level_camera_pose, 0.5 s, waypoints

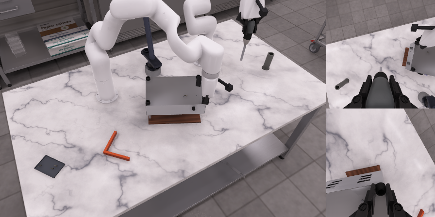R 201 856 822, 0 100 0, -17 -1 -99, 21. L 394 619 1037, 8 95 -31, -97 0 -25, 36. Camera 1049, 0 75 66, 100 0 0
R550714456500600500483499401021 L599655509508595469403500475036

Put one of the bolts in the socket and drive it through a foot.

R548710458499600499483499401000 L599655509509594468403500475026
